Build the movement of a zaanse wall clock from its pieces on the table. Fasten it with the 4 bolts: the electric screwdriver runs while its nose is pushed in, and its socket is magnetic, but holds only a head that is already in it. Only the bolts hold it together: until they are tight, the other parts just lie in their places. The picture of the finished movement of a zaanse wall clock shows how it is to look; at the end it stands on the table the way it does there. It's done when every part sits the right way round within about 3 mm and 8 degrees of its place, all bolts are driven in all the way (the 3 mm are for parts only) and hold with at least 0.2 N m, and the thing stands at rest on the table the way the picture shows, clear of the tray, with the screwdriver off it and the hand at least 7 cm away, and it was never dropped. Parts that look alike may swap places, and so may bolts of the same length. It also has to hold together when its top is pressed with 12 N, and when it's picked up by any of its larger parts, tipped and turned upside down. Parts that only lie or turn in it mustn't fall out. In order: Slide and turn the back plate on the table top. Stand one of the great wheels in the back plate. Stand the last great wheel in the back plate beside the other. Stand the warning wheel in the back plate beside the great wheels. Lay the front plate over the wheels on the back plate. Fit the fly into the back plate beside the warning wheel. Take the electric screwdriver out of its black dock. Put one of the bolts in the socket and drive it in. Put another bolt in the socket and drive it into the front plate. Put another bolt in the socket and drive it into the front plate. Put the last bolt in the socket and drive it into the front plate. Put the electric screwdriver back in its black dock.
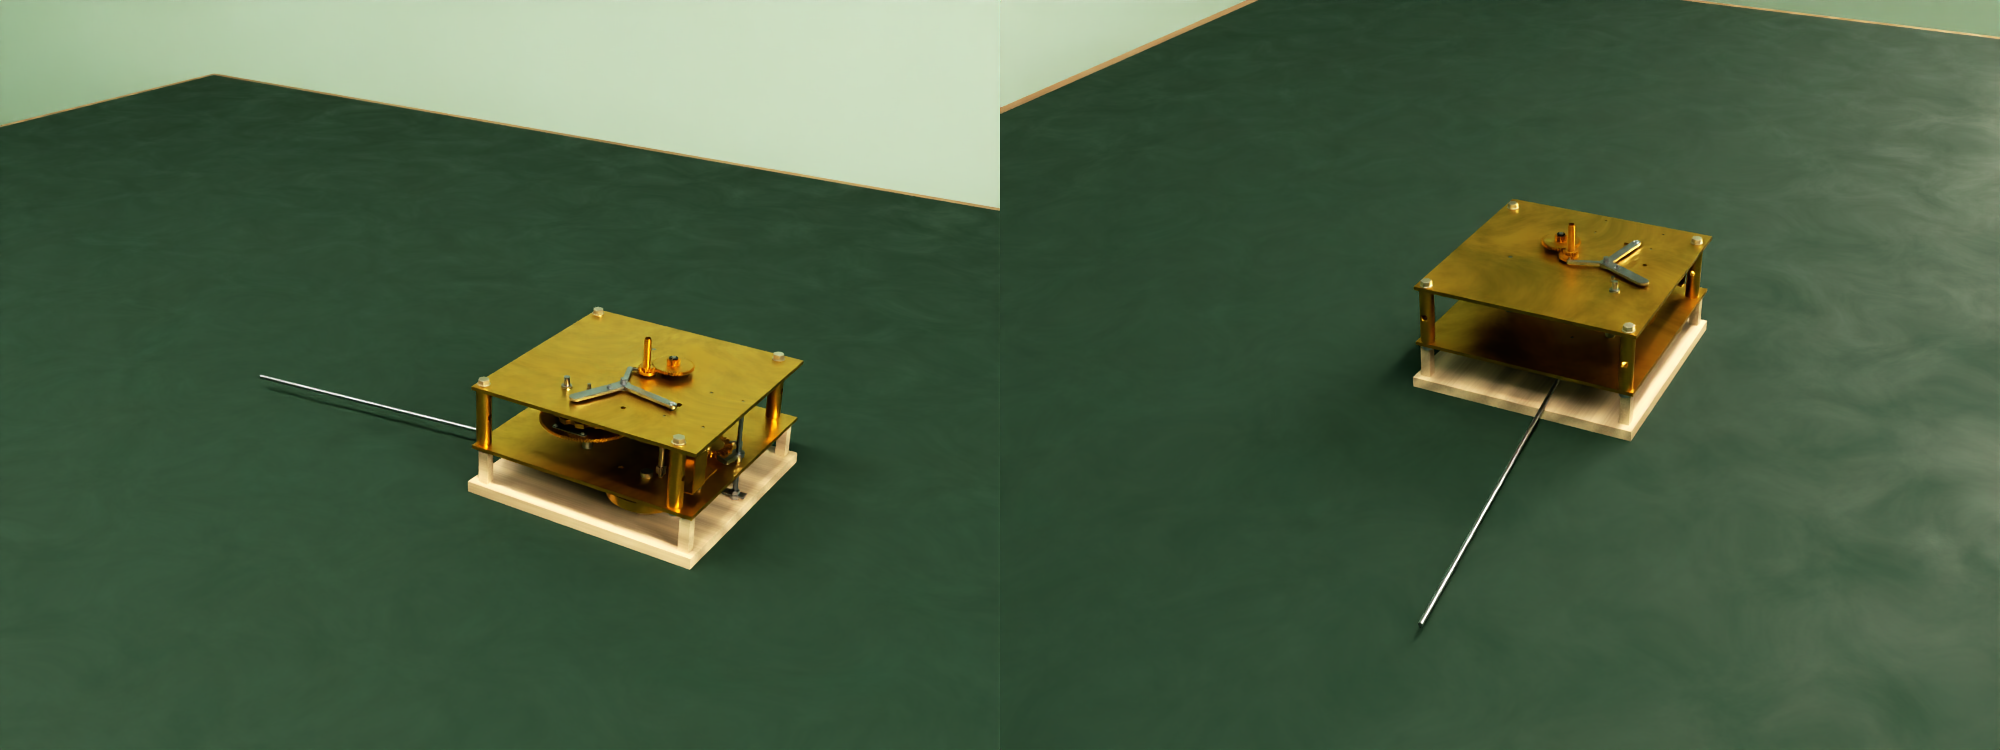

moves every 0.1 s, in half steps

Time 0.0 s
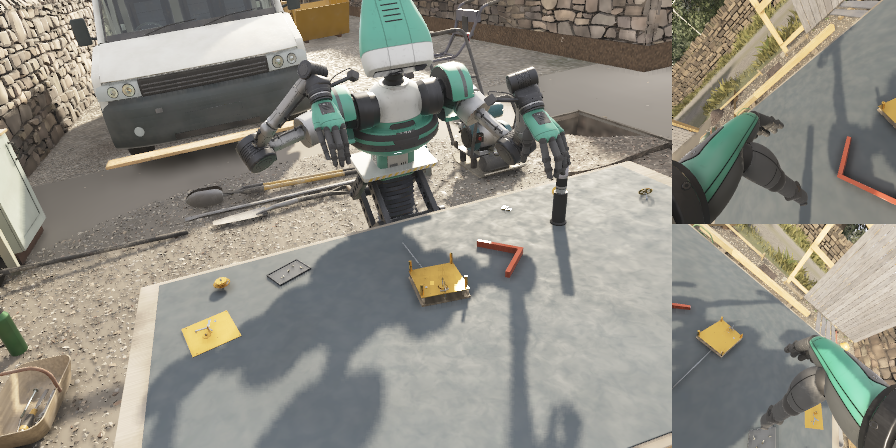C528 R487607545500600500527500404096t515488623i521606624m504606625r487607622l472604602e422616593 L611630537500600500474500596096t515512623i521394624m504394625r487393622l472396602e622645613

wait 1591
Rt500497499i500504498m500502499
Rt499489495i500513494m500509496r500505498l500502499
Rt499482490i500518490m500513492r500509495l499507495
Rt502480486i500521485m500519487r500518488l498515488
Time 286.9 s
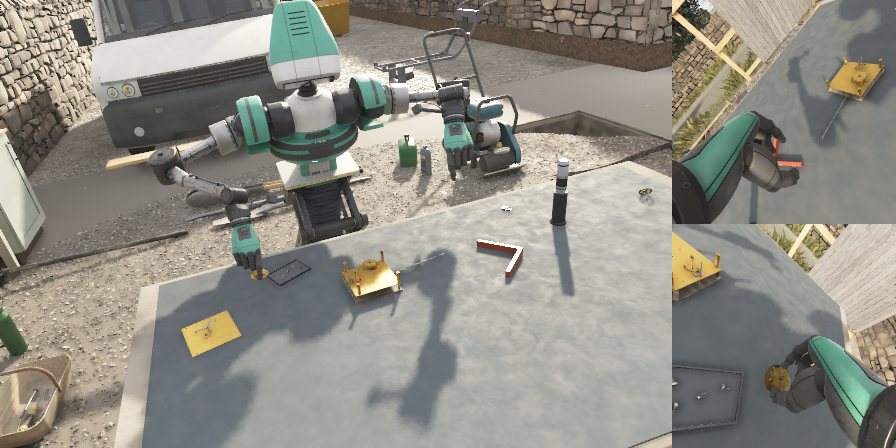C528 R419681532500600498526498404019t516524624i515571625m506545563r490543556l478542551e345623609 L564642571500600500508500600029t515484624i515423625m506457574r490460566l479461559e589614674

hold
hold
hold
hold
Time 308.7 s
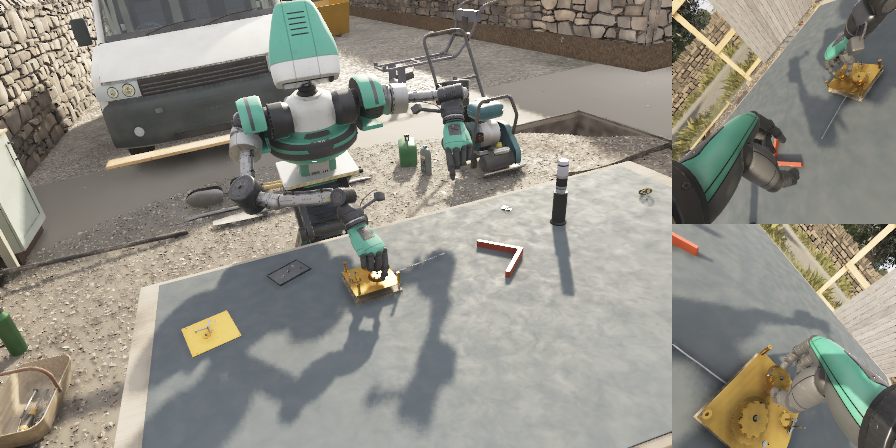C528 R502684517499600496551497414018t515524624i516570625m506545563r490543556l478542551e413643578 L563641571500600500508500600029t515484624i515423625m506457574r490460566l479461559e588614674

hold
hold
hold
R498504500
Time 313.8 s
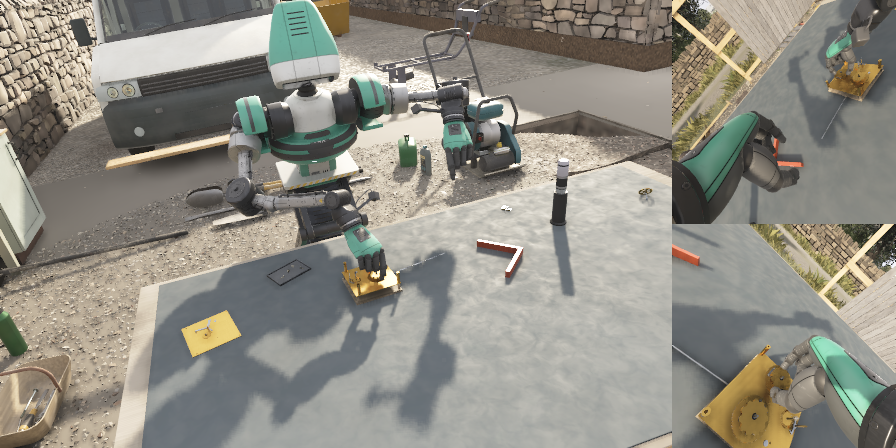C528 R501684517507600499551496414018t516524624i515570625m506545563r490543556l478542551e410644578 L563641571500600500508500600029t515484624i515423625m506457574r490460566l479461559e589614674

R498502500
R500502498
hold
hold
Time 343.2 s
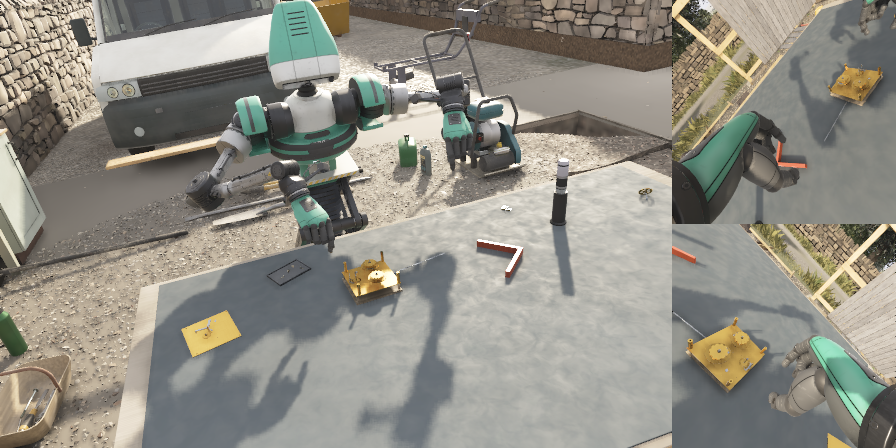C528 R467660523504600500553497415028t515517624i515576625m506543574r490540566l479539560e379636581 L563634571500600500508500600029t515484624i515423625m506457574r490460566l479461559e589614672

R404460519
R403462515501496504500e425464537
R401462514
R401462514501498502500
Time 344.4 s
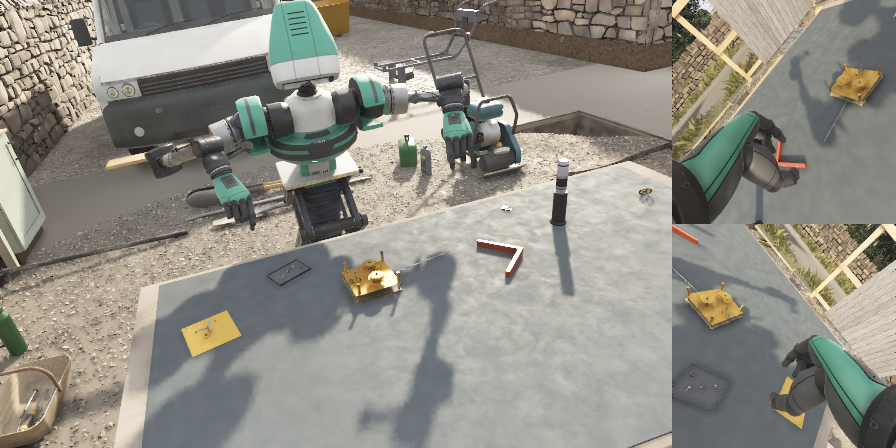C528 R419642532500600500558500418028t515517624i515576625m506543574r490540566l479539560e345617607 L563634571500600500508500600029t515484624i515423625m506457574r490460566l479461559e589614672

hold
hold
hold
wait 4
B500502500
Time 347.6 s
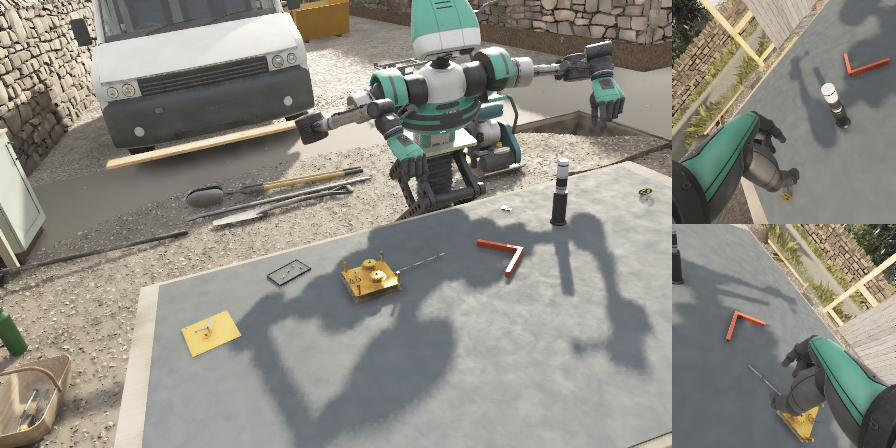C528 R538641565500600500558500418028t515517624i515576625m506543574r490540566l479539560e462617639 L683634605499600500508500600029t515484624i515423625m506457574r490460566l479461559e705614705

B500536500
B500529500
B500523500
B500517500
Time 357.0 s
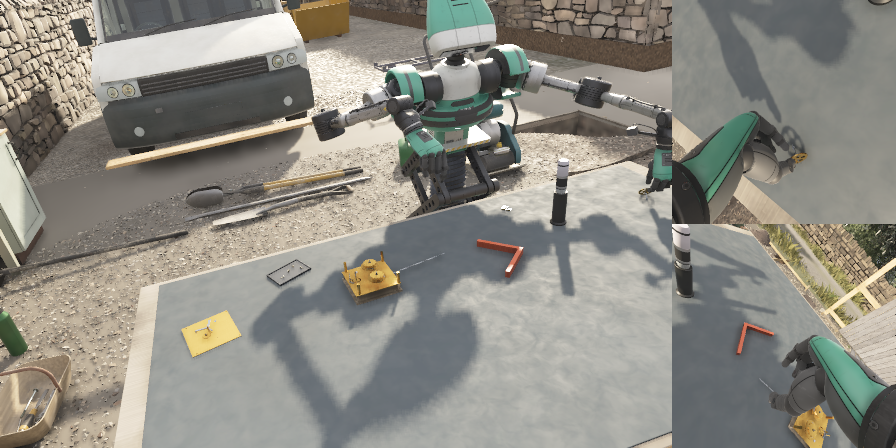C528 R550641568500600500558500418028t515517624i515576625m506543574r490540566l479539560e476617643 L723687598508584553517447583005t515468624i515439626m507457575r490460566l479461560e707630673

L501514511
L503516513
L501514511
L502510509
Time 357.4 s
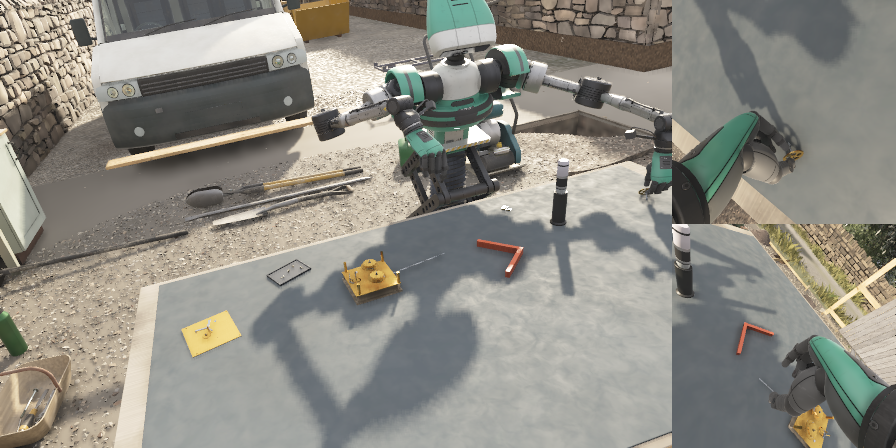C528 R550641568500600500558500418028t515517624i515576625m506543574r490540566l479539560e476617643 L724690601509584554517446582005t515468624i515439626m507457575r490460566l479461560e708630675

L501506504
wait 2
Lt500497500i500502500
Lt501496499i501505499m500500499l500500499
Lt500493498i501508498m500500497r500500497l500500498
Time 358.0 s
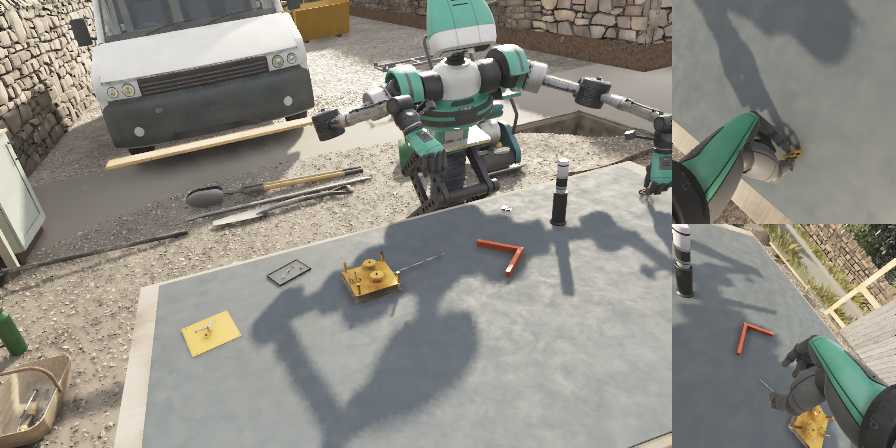C528 R550641568500600500558500418028t515517624i515576625m506543574r490540566l479539560e476617643 L724691601509584554517446582002t515466624i516441626m507457574r490460566l479461559e708631675

Lt501492498i502508497l501500497
Li501506498m500500497r500500497
Lm500500497r500500497l501500497
Lm500500497r500500497
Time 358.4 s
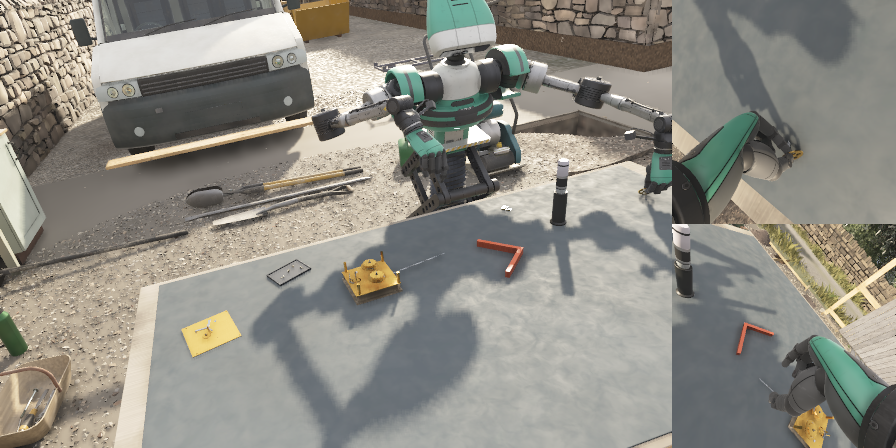C528 R550641568500600500558500418028t515517624i515576625m506543574r490540566l479539560e476617643 L724691601509584554517446582000t516460623i517447624m507457570r490460562l480461556e708631675

Lt500497499i500504499m500500497r500500497l500500498
Lt500496499m500500497r500500497l500500498
Lm500500497l500500498
Lm500500497r500499498l500499498
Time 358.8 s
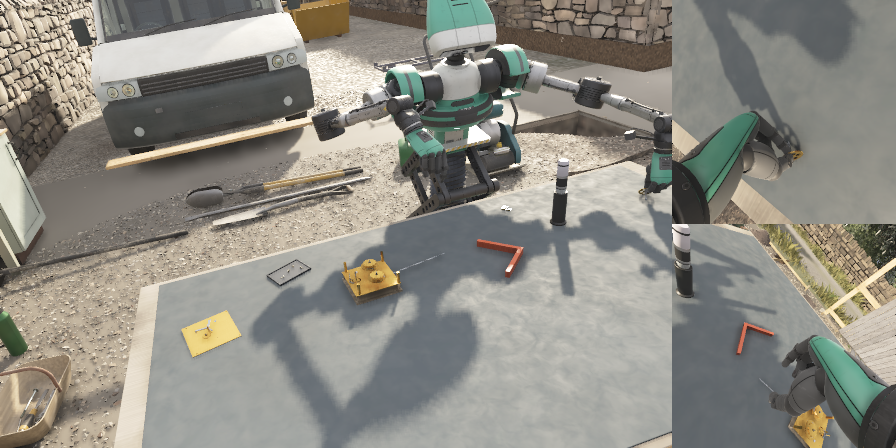C528 R550641568500600500558500418028t515517624i515576625m506543574r490540566l479539560e476617643 L724691601509584554517446582000t515460623i517447624m507456567r491460559l479461553e708631675

Lt501495499i501504499m500500497
Ll500499499
Lm500499498r499499499l500499499
Lt500495498i500505498
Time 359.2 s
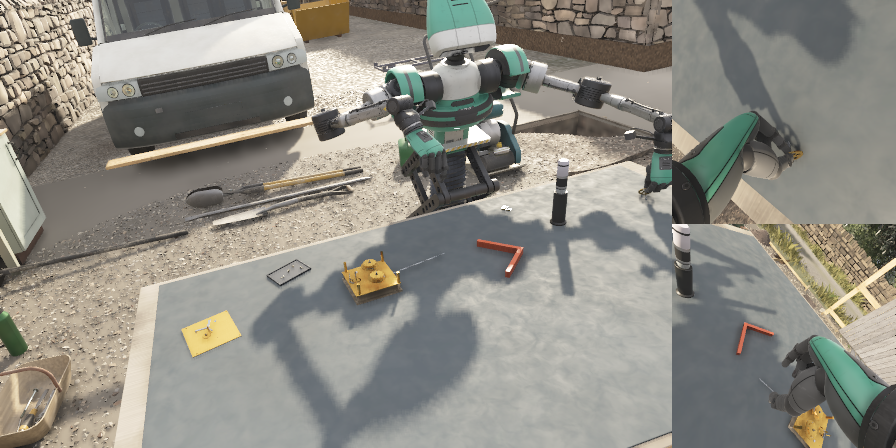C528 R550641568500600500558500418028t515517624i515576625m506543574r490540566l479539560e476617643 L724691601509584554517446582000t516460623i517447624m507456564r490459557l479460552e708631675

Lr499499499l500499499
Lr500499499
Lr500498499
hold
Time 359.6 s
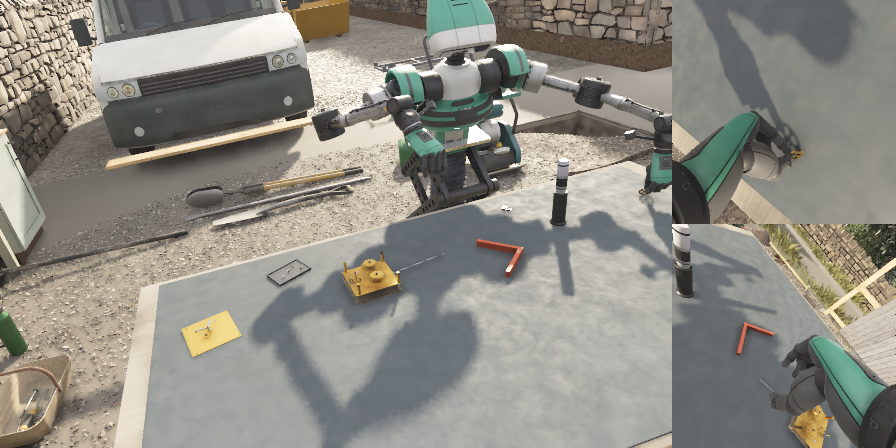C528 R550641568500600500558500418028t515517624i515576625m506543574r490540566l479539560e476617643 L724691601509584554517446582000t515460623i517448624m507455563r490457556l478459551e708631675

L500498502
L500496500t501495499i501504499
L500488500t501496499m500500501r500500501l500500501
L500480500
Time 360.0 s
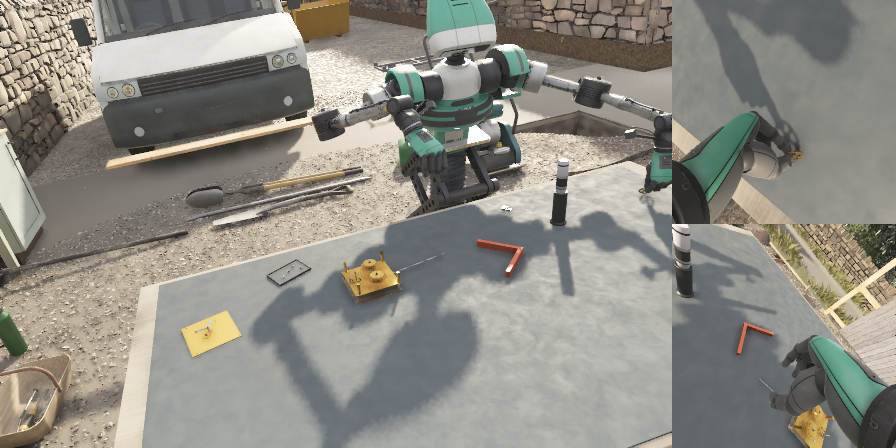C528 R550641568500600500558500418028t515517624i515576625m506543574r490540566l479539560e476617643 L724689601509584554517446582000t515460623i517447625m507455563r490457556l478459551e708630676

L500470500
L500462502m500500501
L500460502
L500468502r500501501l501500501
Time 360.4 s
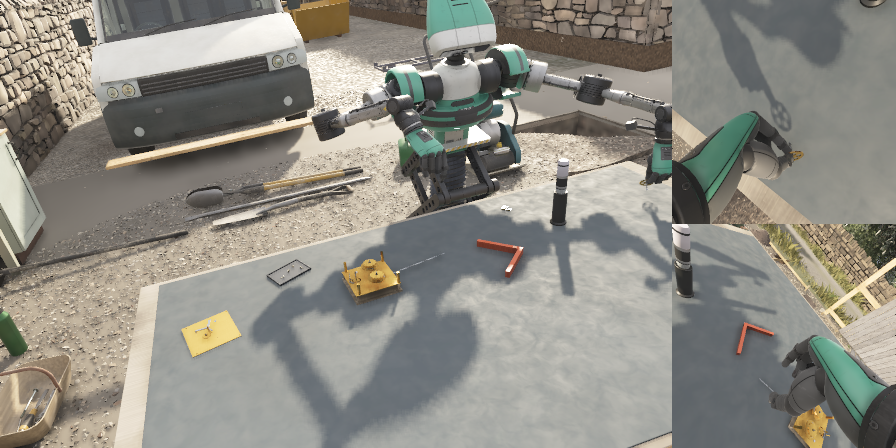C528 R550641568500600500558500418028t515517624i515576625m506543574r490540566l479539560e476617643 L724682601509584553517446582000t515460623i517447625m507455564r490457557l478459552e709628676

L500482500
L500492500
hold
hold
Lm500500501
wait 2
Li500504499
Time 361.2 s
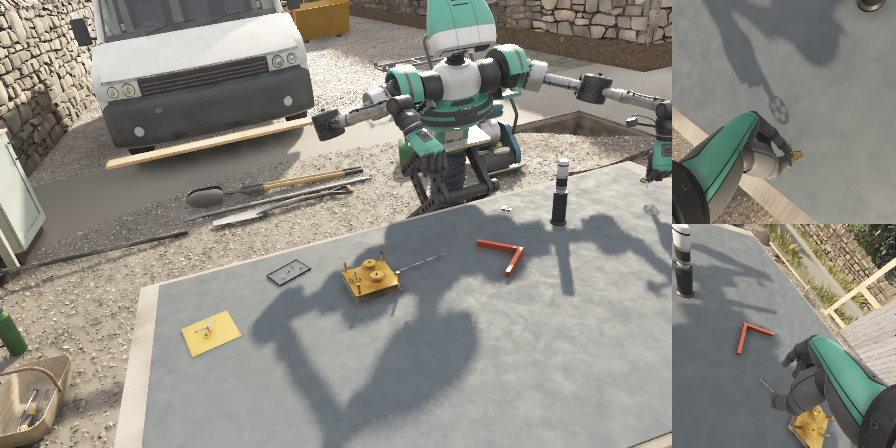C528 R550641568500600500558500418028t515517624i515576625m506543574r490540566l479539560e476617643 L724681601509584554517446582000t515460623i517447625m507455565r490458558l479459553e709628676

hold
hold
hold
Li501505498
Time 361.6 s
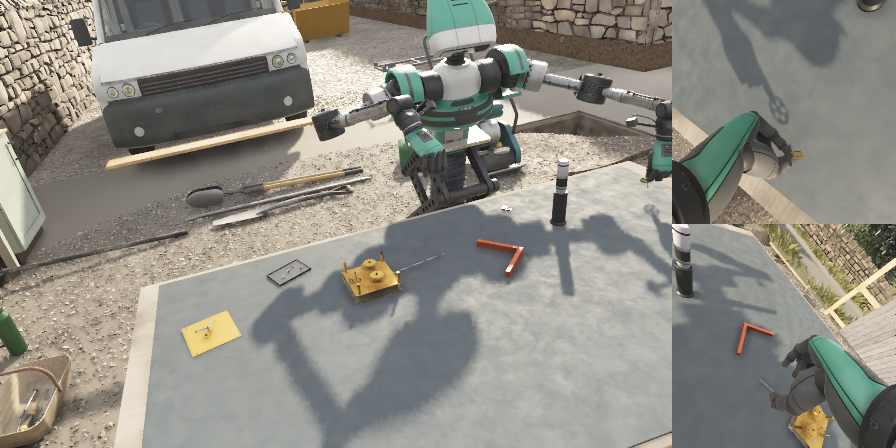C528 R550641568500600500558500418028t515517624i515576625m506543574r490540566l479539560e476617643 L724681601509584554517446582000t515460623i517447625m507455565r490458558l479459553e709628676

hold
hold
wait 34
L500496500
L500490500
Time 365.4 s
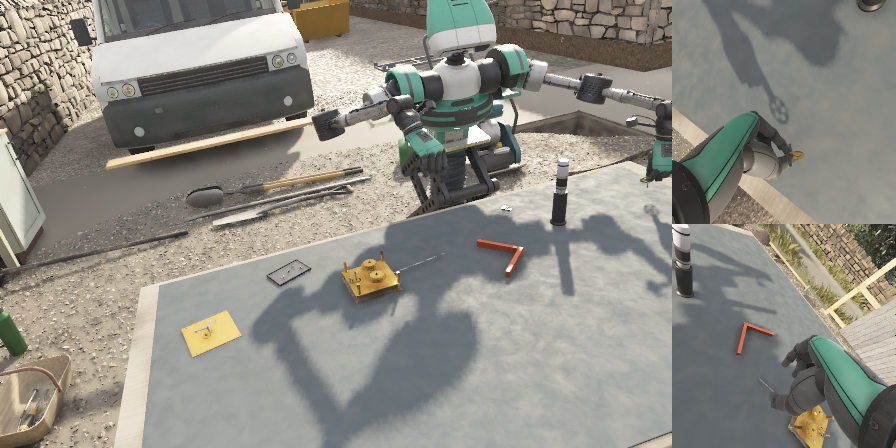C528 R550641568500600500558500418028t515517624i515576625m506543574r490540566l479539560e476617643 L724681601509584554517446582000t515460623i517448625m507455565r490458558l479459553e709628676

L500478500
L500460500
L500442500
L500422500
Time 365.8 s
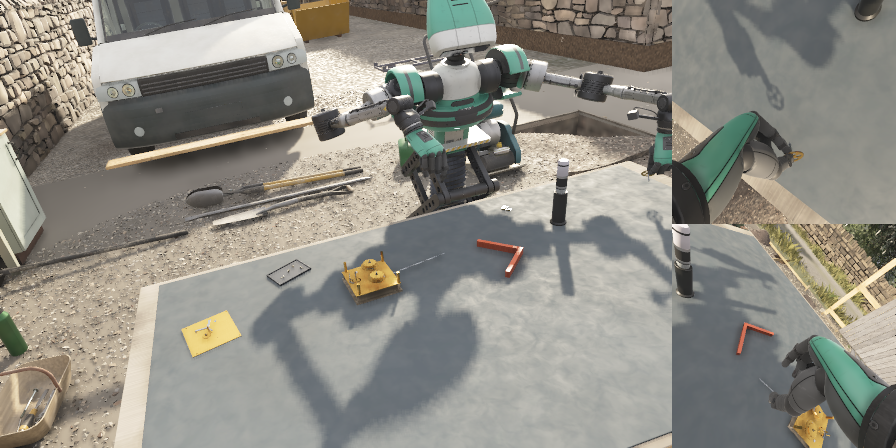C528 R550641568500600500558500418028t515517624i515576625m506543574r490540566l479539560e476617643 L724673601509584553517446582000t515460623i517448625m507455565r490458558l479459553e710625676

L500408500
L500398500
L502396500
L502396500e498454483
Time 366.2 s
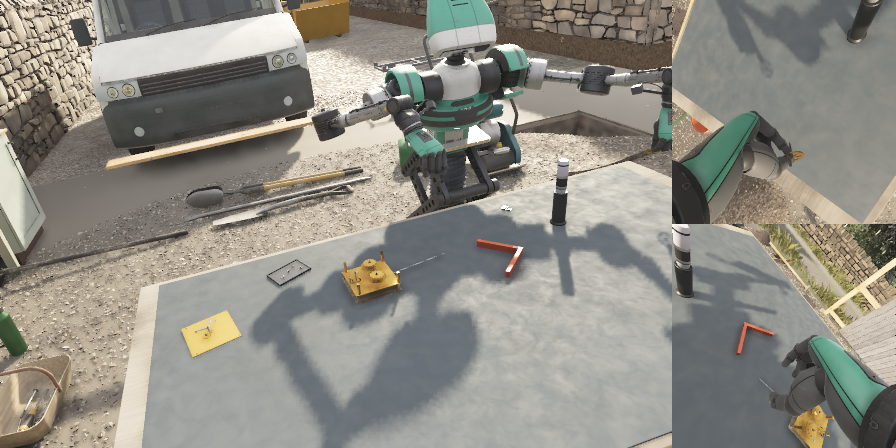C528 R550641568500600500558500418028t515517624i515576625m506543574r490540566l479539560e476617643 L724654601509584553517446583000t515460623i517448625m507455565r490458558l479459553e710619674

L500396500
L500400502
L498404501
L498420501
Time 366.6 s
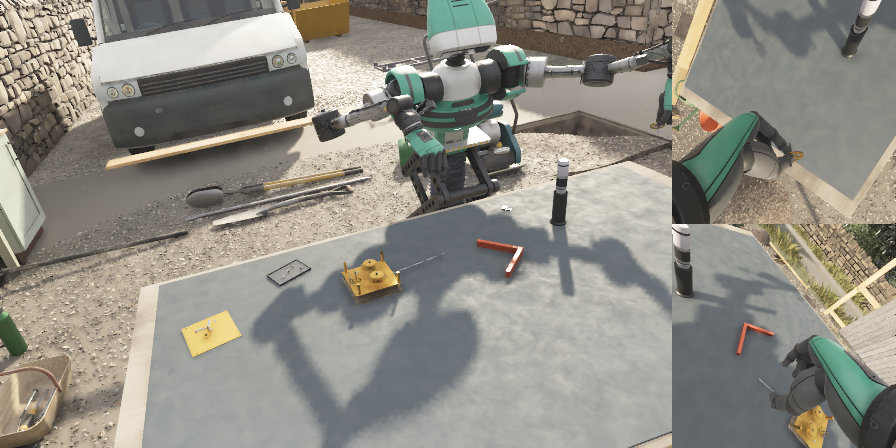C528 R550641568500600500558500418028t515517624i515576625m506543574r490540566l479539560e476617643 L724633601509584553517446582000t515460623i517448625m507455565r490458558l479459553e708610670

L500438500
L500458500500500500500
L500474500
L498488500
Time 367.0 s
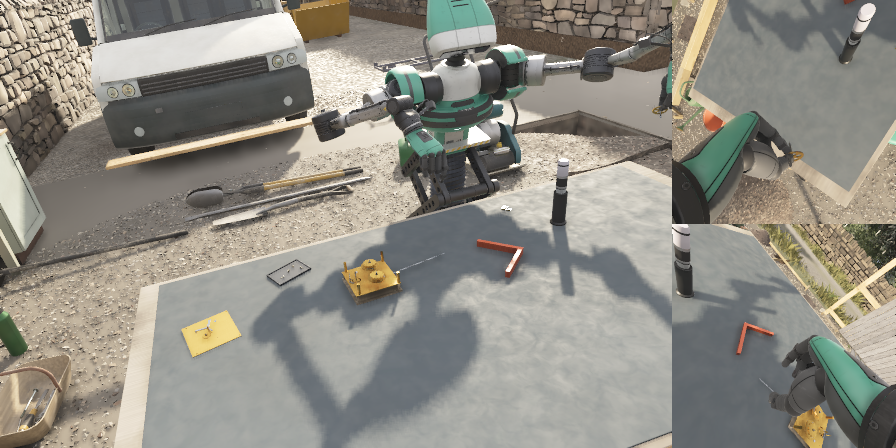C528 R550641568500600500558500418028t515517624i515576625m506543574r490540566l479539560e476617643 L724624601509584553517446583000t515460623i517448625m507455565r490458558l479459553e706605667

hold
hold
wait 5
B500498500
B501492500
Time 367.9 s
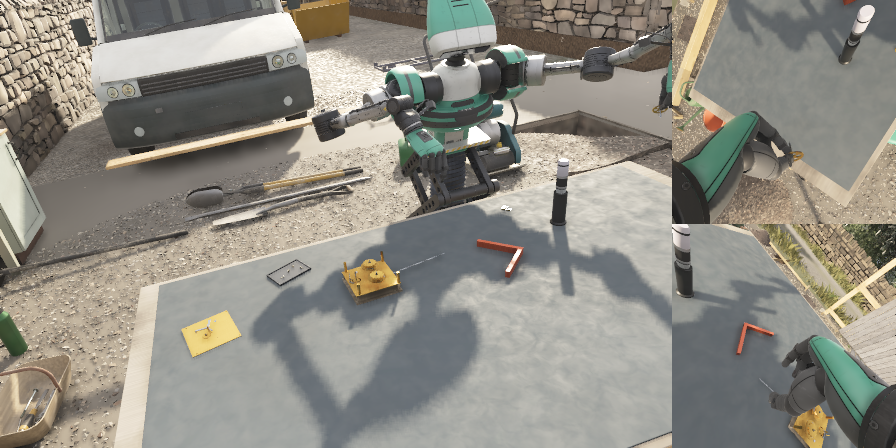C528 R550641568500600500558500418028t515517624i515576625m506543574r490540566l479539560e476617643 L724623601509584553517446582000t515460623i517448625m507455565r490458558l479459553e706604667

L500498500 B502484500
B504475500
B505466500
B506458500
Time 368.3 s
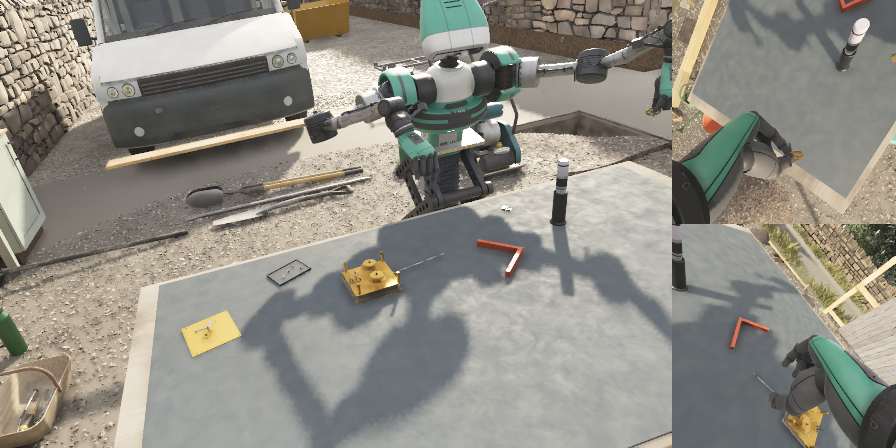C528 R542641564499600500558500418028t515517624i515576625m506543574r490540566l479539560e467617639 L716623597508584553517446583000t515460623i517448625m507455565r490458558l479459553e697604663

B507451500
B508445500
B509439500
L496498499 B509434500
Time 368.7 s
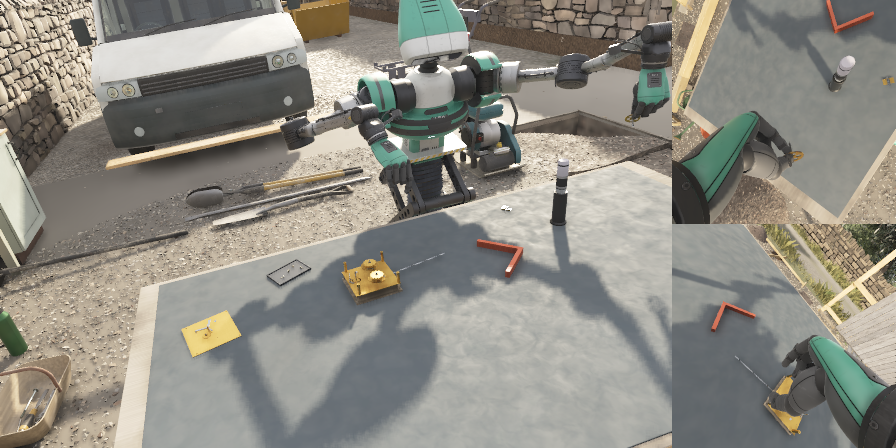C528 R521641555500600500558500418028t515517624i515576625m506543574r490540566l479539560e447617630 L695623588509584553517446583000t515460623i517448625m507455565r490458558l479459553e677604654

B510430500
B510427500
B510426500
B510426500
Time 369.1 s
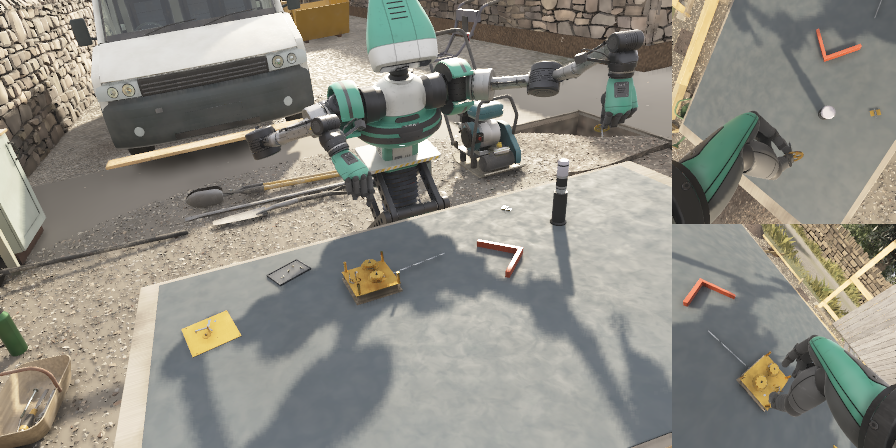C528 R494641543500600500558500418028t515517624i515576625m506543574r490540566l479539560e420617618 L668623576509584553517446582000t515460623i517448625m507455565r490458558l479459553e650604642

B510427500
B510428500
B510432500
B509436500
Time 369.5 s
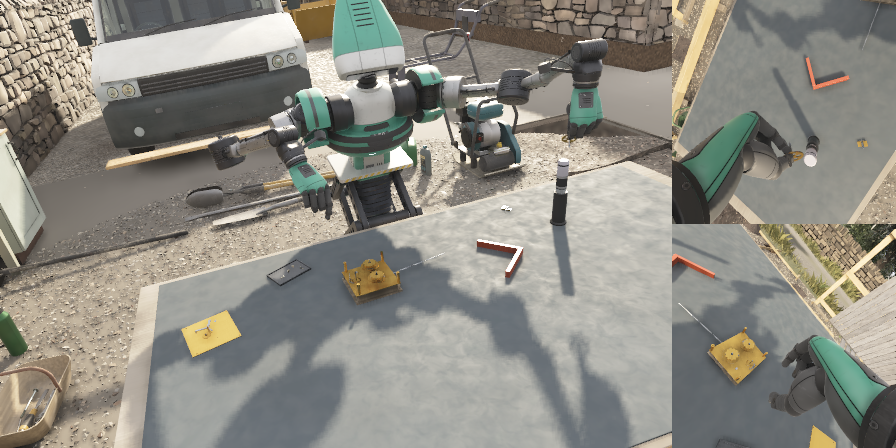C528 R466642531500600500558500418028t515517624i515576625m506543574r490540566l479539560e393617606 L640623565509584553517446582000t515460623i517448625m507455565r490458558l479459553e623604631

B508441500
B507447500
B507455499
B505462500
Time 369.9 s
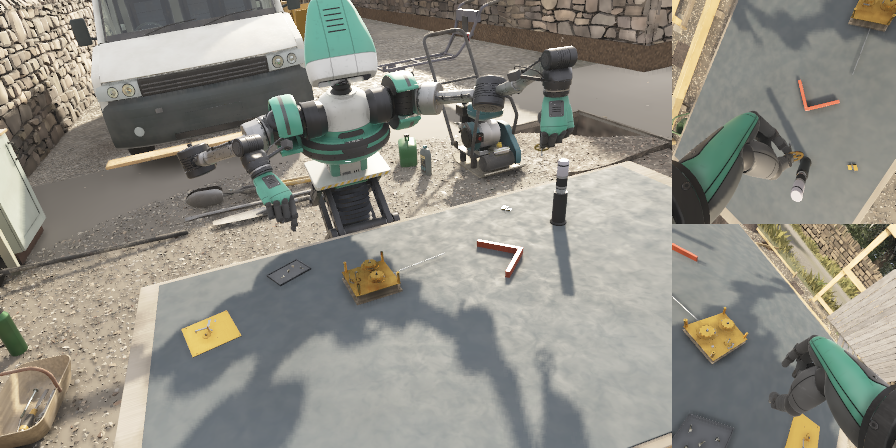C528 R446642523500600500558500418028t515517624i515576625m506543574r490540566l479539560e373617598 L620623556509584553517446582000t515460623i517448625m507455565r490458558l479459553e603604622

B504470500
B503479500
B502488499
hold
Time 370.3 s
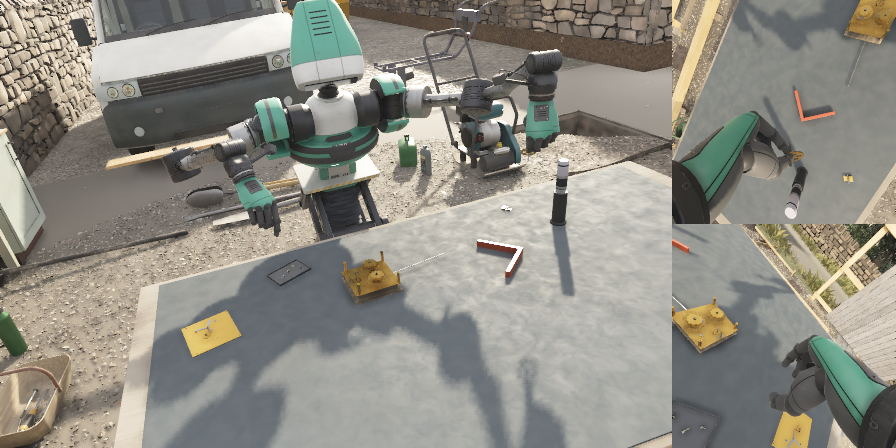C528 R437642519500600500558500418028t515517624i515576625m506543574r490540566l479539560e364617594 L611623552509584553517446582000t515460623i517448625m507455565r490458558l479459553e594604618

hold
hold
hold
hold
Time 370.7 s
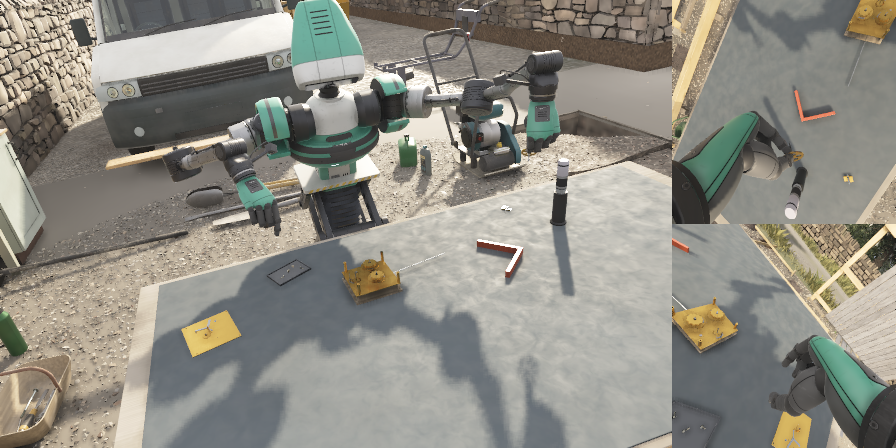C528 R437641519500600500558500418028t515517624i515576625m506543574r490540566l479539560e364617594 L611623552509584553517446582000t515460623i517448625m507455565r490458558l479459553e594604618

hold
hold
hold
hold
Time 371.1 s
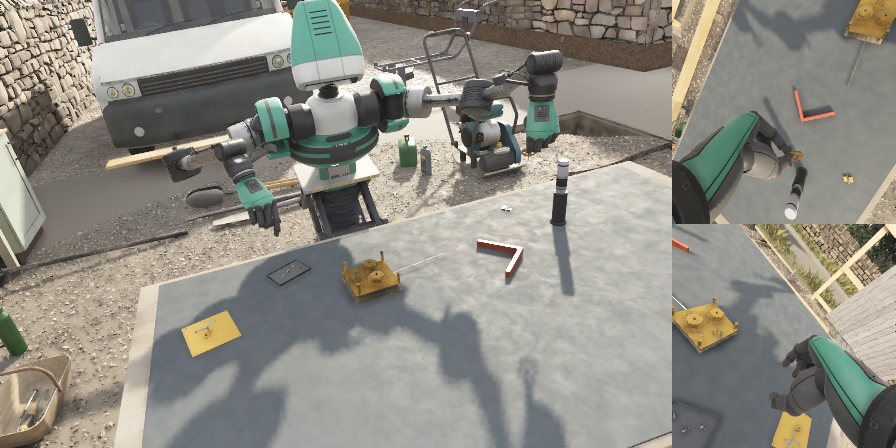C528 R437641519500600500558500418028t515517624i515576625m506543574r490540566l479539560e364617594 L611623552509584553517446582000t515460623i517448625m507455565r490458558l479459553e594604618

hold
hold
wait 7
L498500500
L492502500499504498500
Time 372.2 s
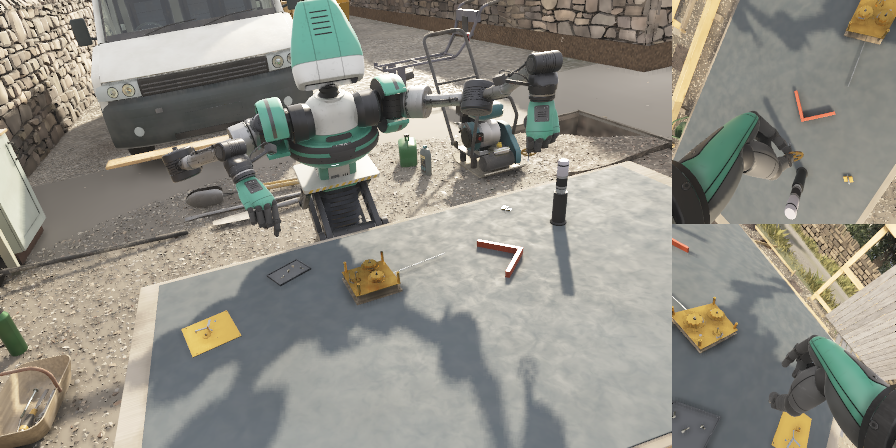C528 R437641519500600500558500418028t515517624i515576625m506543574r490540566l479539560e364617594 L611623552509584553517446582000t515460623i517448625m507455565r490458558l479459553e594604618

L482504498499510496500e506500510
L471508499498516493500
L462512496497520489500
L452516496497526487500e512506518
